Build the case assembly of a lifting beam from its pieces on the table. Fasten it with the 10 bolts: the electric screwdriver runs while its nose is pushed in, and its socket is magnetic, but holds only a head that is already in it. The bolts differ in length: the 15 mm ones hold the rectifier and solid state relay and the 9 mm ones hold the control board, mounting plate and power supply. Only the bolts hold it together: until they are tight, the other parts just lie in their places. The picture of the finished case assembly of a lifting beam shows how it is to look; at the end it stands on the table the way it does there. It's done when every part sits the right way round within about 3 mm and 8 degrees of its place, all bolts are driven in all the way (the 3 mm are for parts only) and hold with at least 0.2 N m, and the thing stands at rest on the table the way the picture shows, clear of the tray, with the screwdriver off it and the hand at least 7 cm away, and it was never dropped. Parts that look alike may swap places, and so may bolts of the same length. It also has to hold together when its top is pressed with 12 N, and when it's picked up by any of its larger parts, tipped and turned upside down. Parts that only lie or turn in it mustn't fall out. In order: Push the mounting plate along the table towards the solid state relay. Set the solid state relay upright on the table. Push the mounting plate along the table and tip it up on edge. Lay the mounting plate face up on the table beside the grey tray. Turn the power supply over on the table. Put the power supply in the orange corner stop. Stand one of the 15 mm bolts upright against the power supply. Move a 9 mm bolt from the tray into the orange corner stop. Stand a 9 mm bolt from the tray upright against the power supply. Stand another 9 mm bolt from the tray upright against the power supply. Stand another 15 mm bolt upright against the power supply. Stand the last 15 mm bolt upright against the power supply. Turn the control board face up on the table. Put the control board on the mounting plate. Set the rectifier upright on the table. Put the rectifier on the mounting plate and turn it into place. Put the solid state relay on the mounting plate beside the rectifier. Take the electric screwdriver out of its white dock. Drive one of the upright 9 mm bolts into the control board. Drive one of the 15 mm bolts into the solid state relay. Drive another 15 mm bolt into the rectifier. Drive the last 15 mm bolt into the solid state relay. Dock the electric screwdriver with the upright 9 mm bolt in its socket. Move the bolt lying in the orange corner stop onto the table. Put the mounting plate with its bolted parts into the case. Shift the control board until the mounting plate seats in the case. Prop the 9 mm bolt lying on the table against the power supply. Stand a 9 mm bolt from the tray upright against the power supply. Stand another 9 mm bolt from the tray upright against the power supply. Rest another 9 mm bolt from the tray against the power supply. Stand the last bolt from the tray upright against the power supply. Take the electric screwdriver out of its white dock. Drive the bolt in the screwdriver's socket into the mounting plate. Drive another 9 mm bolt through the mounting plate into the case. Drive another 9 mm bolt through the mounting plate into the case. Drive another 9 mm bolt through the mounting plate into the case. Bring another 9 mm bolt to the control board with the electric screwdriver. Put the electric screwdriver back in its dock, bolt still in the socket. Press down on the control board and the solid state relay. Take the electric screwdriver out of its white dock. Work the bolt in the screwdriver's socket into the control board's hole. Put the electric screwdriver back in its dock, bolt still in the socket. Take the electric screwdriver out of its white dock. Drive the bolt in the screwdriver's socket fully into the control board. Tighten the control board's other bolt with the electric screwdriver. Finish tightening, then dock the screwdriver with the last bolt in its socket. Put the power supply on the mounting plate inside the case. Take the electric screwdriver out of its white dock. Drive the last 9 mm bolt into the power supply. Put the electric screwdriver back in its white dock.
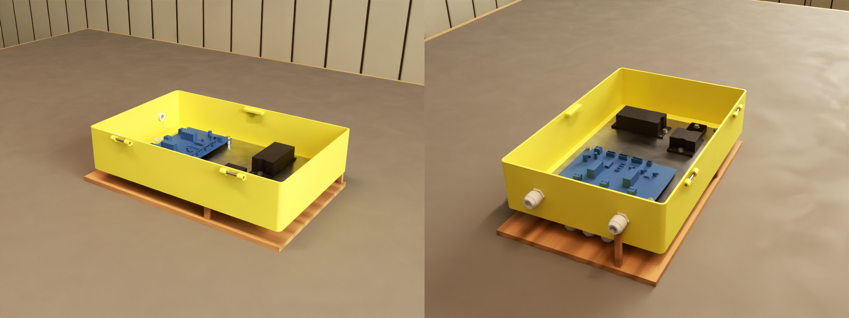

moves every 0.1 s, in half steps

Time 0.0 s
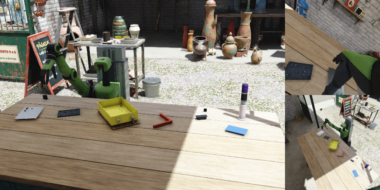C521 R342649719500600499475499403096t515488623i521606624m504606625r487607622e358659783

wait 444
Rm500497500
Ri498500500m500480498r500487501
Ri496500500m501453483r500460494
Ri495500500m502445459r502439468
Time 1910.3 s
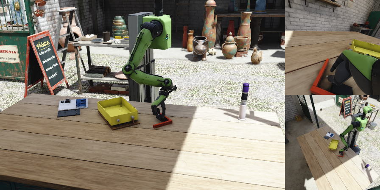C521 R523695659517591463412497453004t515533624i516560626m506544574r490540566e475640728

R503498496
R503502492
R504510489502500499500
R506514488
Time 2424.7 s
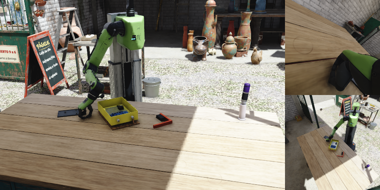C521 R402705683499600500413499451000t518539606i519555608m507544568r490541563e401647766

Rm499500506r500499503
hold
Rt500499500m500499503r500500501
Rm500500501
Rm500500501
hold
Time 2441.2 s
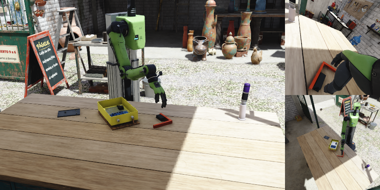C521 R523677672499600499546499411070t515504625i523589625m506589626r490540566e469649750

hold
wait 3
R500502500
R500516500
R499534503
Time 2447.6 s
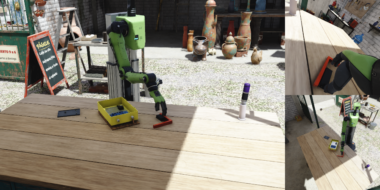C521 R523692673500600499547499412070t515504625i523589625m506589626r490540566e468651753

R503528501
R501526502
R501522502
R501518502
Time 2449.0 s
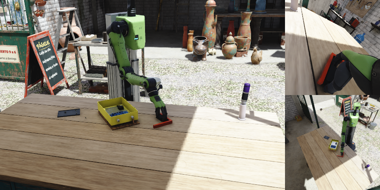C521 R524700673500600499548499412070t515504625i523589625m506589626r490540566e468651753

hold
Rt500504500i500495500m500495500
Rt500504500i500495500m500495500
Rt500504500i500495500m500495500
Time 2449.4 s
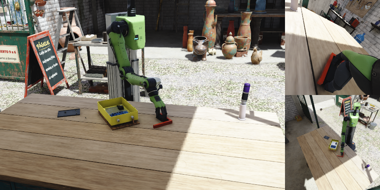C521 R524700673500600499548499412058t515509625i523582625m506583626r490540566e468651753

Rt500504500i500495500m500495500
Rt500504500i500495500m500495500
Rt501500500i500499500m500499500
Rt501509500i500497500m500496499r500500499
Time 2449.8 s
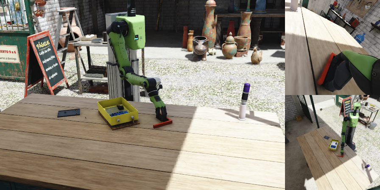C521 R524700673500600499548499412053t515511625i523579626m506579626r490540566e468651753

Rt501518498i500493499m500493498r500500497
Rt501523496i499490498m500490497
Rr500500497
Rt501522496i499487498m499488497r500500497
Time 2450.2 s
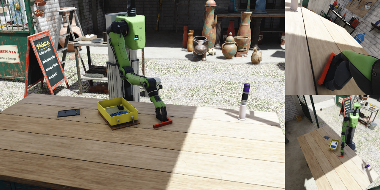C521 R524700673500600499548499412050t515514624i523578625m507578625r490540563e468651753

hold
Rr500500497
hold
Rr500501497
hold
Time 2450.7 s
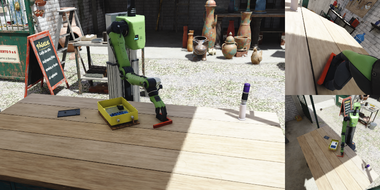C521 R524700673500600499548499412050t515514624i523578625m506578625r490541558e468651753

Rr500501498
Rr500501498
hold
Rr500501499
hold
Rr500501500
hold
Rm500488497
hold
hold
Rt501523496
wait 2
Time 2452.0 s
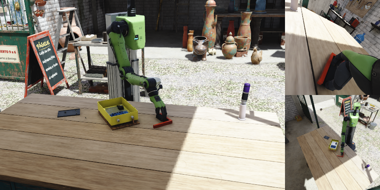C521 R524700673500600499548499412049t515513624i524578625m506578625r490543556e468651753

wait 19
R500498500498498501500
hold
R500500500
hold
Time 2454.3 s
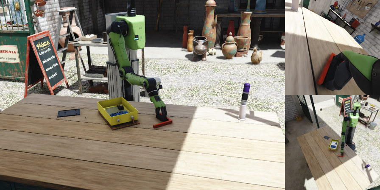C521 R523700673500600498548499412049t515513624i524578625m506578625r490543556e468651753

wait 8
Rt501514498i499493499m500493498
Rt500502500i500499500m500499500
Rt500499500i500501500m500501500
Rt500498500i500503500m500503500
Rt500497500i500504500m500504500
Rt500495500i500506500m500506500r500499502
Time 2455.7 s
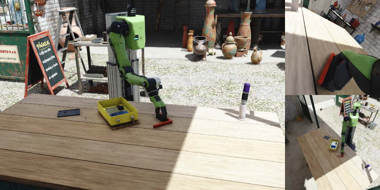C521 R523700673500600498548499412056t515510624i523581625m506581625r490543556e468651753

Rt500494500i500506500m500506500r500499505
Rt500497500r500497506
Rr500498506
Ri500501500m500501500r500499505
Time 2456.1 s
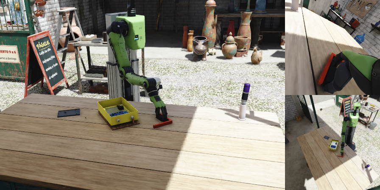C521 R524700673500600498548499412066t515506624i524587625m506587625r490540562e468651753

hold
Rr500500502
hold
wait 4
R500496500
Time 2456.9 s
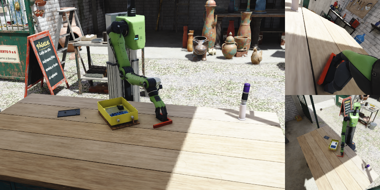C521 R524700673500600498548499412066t515506624i524587625m506587625r490540566e468651753

R500494500
R500490500
R501486502
R500480500
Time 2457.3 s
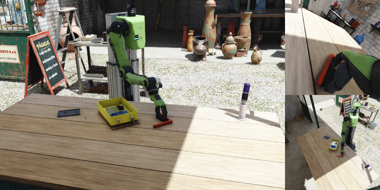C521 R524698673500600498548499412066t515506624i524587625m506587625r490540566e468651753

R500476500
R500472500
R501474502501500502500
R500484500
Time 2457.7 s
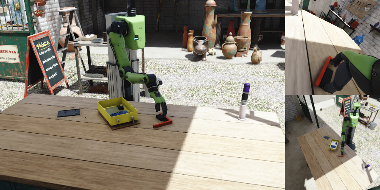C521 R523692673499600499548499412066t515506624i524587625m506587625r490540566e468651753

R500494500
hold
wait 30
Rt500499500i499503500m499495499
Rt500493501i496509501m498478490
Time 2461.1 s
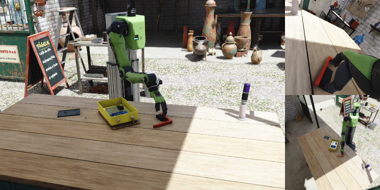C521 R523692673499600499548499412066t515506624i523588625m506586625r490540566e468651753

Rt501487500i494514500m499464472
Rt501485498i494514498m500465460
Rt500489498i495508498m502480462
hold
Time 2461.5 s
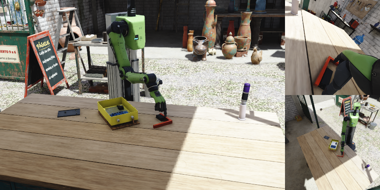C521 R523692673499600499548499412070t515490623i516604624m506545584r490540566e468651753

hold
Rm500500497
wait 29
R500498500
R500492500
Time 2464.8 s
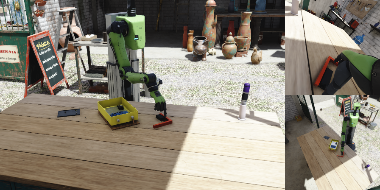C521 R523692673499600499548499412072t515488623i515605624m506544574r490540566e468651753

R500484500
R500476500
R500468500
R500454500
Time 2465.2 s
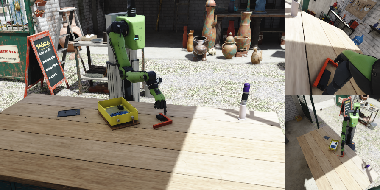C521 R523688673499600498548499412072t515488623i515605624m506544574r490540566e468651752

R500444500t500504501i500496501
R500442500t500512501i500489501
R500446500500500500500t500515501i500487501
R500452500t500513497i500487495
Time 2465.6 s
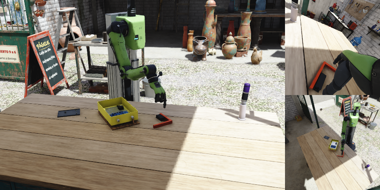C521 R523676673499600498548499412056t515499624i515594625m506544574r490540566e469649750

R500460500500500500500t500511492i500487487
R500478500t501512483i501488483
R500492500t501509486i501490488
Rt501511490i502490495
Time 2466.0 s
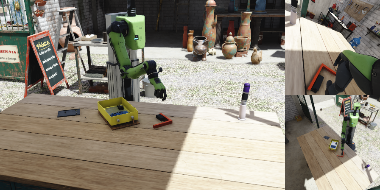C521 R523671673499600498548499412031t516514610i516577609m506544574r490540566e470648749

Rt501511497i501490499
Rt501510499i502488500
Rt501509500i501489500 B500500499
R492500497500502500500i501495500 B500500490
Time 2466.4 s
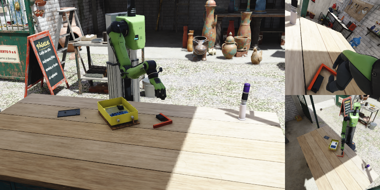C521 R523671673498600498548499412013t517526607i518564608m506544574r490540566e470648749

R474500492499506503500t500504500i500497500 B500500473
R445502486497512504500t500503500 B500500454
R426502484497518504500t500500498i501493497m500500499r500500499 B500500441
R429500489497518504500t501509494i503486492m500500497r500500497 B500500436
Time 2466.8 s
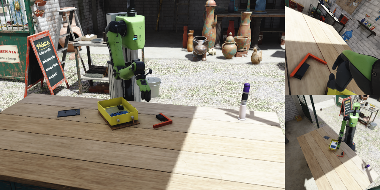C521 R495671666496600497530499405006t518531607i518560608m506544574r490540566e454649749

R452498496499512503500t502517490i504482488m500500497 B500500439
R487500502t502514494i502489494m500500497r500500497 B500500450
R524498500500494500500t499496504i497510506m500500503r500500503 B500500467
R556498498501486497500i498510505m500500502 B500500486
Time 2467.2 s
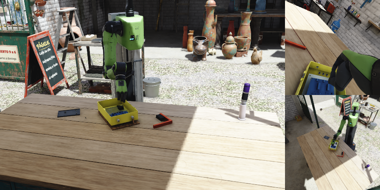C521 R467671665495600498512499401000t518539603i520550603m506544571r490540562e439649753

R573498496502482495500m500500502
R570500498503484496500m500500501
R547500500501488497500
R521500501
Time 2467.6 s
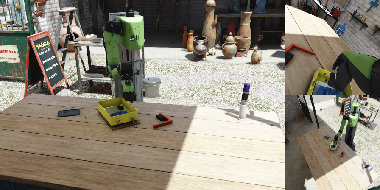C521 R479671665497600499523499403003t517534606i518560607m506544574r490540566e447648752

R507500501
hold
hold
hold
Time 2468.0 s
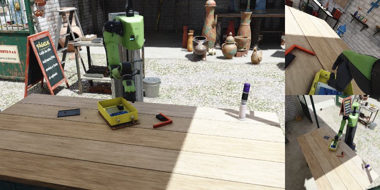C521 R480671665498600499523499403003t517534606i518560608m506544574r490540566e448648752

hold
hold
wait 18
R508486498499500498500
R517466494
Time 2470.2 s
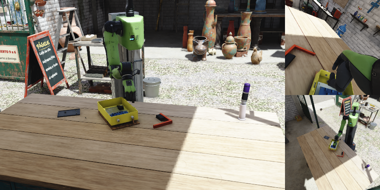C521 R480670665498600499523499403003t517534606i518560608m506544574r490540566e448648752

R529442491498498496500
R538424491499498494500
R542412491498498492500
R542402491496498491500
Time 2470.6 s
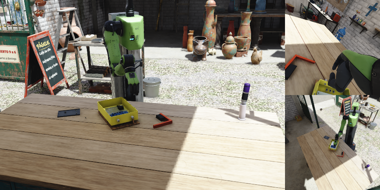C521 R487656663503600498524497403003t517534606i518560608m506544574r490540566e454642746

R539398493496498491500
R534396493496500491500
R529396491493502490500
R524396489493502490500
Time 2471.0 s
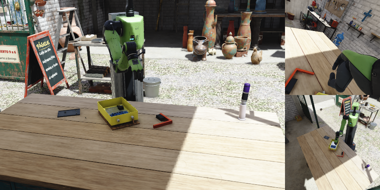C521 R494634661509599494524492403003t517534606i518560608m506544574r490540566e460633740

R511398481490508489500
R498402468487512486500
R474422450486520484500
R452452436486526484500
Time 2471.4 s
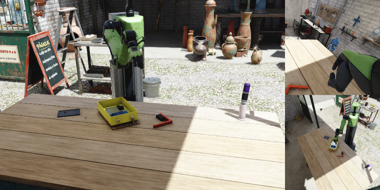C521 R495615654517597485515482403003t517534606i518560608m506544574r490540566e461623733

R433486432486530484500
R423514435487530486500
R417536442488528488500
R417548451491526491500
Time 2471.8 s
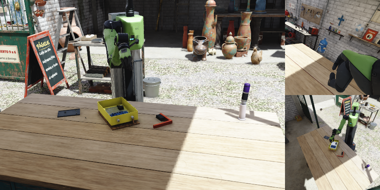C521 R480616640522593472492473404003t517534606i518560608m506544574r490540566e450624730

R415556461492526493500
R413560466492524493500
R413564475495522494500
R414566483496522495500
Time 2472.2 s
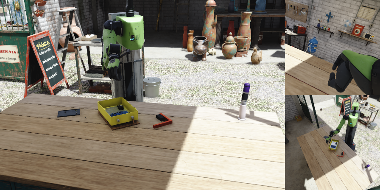C521 R465626633522591465476470408003t517534606i518560608m506544574r490540566e439629733

R415568489496520497500
R414572496498518496500
R418572504498518496500
R419570512500518496500
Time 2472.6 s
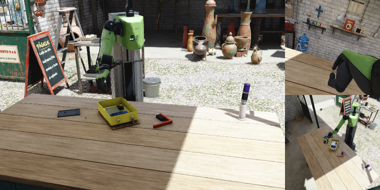C521 R446642631519590460461470413003t517534606i518560608m506544574r490540566e427635738

R421570520501518497500
R422572526504518498500
R425572533504516498500
R429572538505516497500
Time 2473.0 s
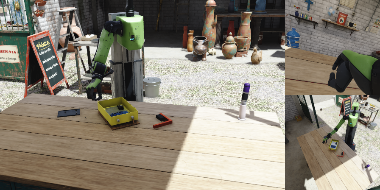C521 R430657635516590460450472418003t517534606i518560608m506544574r490540566e416639745

R433572545507516497500
R435572550510518498500
R441570559510518498500
R447568565512518497500
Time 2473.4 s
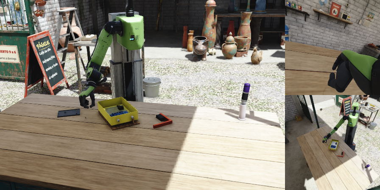C521 R416673646514592463440478423003t517534606i518560608m506544574r490540566e407643755

R456566570514518496500
R462562573516520497500
R467558580516520497500
R471556584517522499500
